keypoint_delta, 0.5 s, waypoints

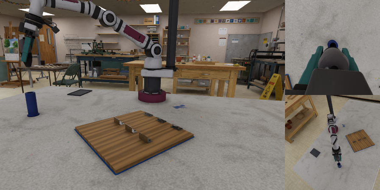R -482 44 729, -30 95 -11, -36 0 93, 38. Camera 295, 0 26 97, 100 -2 0

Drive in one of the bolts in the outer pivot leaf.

R583487459554507513517504459
